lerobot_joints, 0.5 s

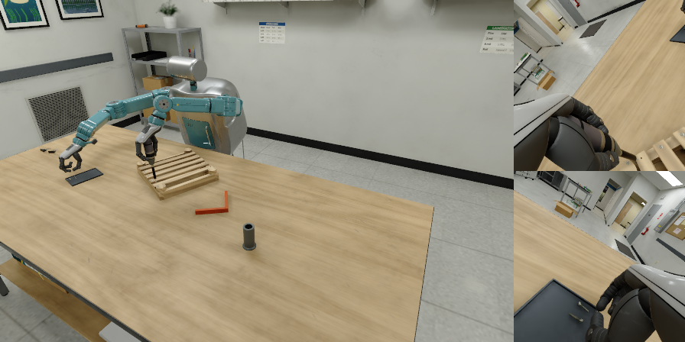R joints 102 35 -85 63 53 -51 58, 800 -279 30, 19 12 -97, 95 -28 15, 0, tips 17 37 106, 18 57 108, 6 43 74. L joints 130 33 -97 69 92 -71 22, 711 205 193, -7 4 -100, -96 26 8, 25, tips 18 -27 123, 23 -67 124, 5 -67 123. Torso joints 109. Base. Camera 1487 1180 761, -75 -45 -49, -50 87 -2
{"right_j1.pos": 102.2, "right_j2.pos": 35.2, "right_j3.pos": -84.6, "right_j4.pos": 63.0, "right_j5.pos": 53.4, "right_j6.pos": -51.4, "right_j7.pos": 58.0, "right_grip.pos": 0, "right_thumb_x.pos": 17.3, "right_thumb_y.pos": 37.2, "right_thumb_z.pos": 106.4, "right_index_x.pos": 18.5, "right_index_y.pos": 57.3, "right_index_z.pos": 108.3, "right_middle_x.pos": 6.4, "right_middle_y.pos": 43.0, "right_middle_z.pos": 73.7, "left_j1.pos": 130.5, "left_j2.pos": 32.5, "left_j3.pos": -96.9, "left_j4.pos": 68.5, "left_j5.pos": 92.3, "left_j6.pos": -70.7, "left_j7.pos": 21.9, "left_grip.pos": 26, "left_thumb_x.pos": 18.2, "left_thumb_y.pos": -27.3, "left_thumb_z.pos": 123.4, "left_index_x.pos": 22.9, "left_index_y.pos": -67.1, "left_index_z.pos": 124.4, "left_middle_x.pos": 4.7, "left_middle_y.pos": -67.1, "left_middle_z.pos": 123.3, "t1.pos": 109.3, "forward.pos": 0.0, "left.pos": 0.0, "turn_left.pos": 0.0}

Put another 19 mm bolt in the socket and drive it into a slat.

{"right_j1.pos": 102.0, "right_j2.pos": 35.3, "right_j3.pos": -84.7, "right_j4.pos": 63.3, "right_j5.pos": 52.9, "right_j6.pos": -51.2, "right_j7.pos": 58.3, "right_grip.pos": 0, "right_thumb_x.pos": 17.3, "right_thumb_y.pos": 37.5, "right_thumb_z.pos": 105.9, "right_index_x.pos": 18.4, "right_index_y.pos": 57.3, "right_index_z.pos": 108.3, "right_middle_x.pos": 6.3, "right_middle_y.pos": 43.5, "right_middle_z.pos": 73.6, "left_j1.pos": 130.6, "left_j2.pos": 32.5, "left_j3.pos": -96.8, "left_j4.pos": 68.5, "left_j5.pos": 92.3, "left_j6.pos": -70.7, "left_j7.pos": 21.8, "left_grip.pos": 10, "left_thumb_x.pos": 18.1, "left_thumb_y.pos": -59.3, "left_thumb_z.pos": 109.4, "left_index_x.pos": 20.7, "left_index_y.pos": -50.1, "left_index_z.pos": 119.1, "left_middle_x.pos": 5.4, "left_middle_y.pos": -53.1, "left_middle_z.pos": 117.8, "t1.pos": 109.4, "forward.pos": 0.0, "left.pos": 0.0, "turn_left.pos": 0.0}
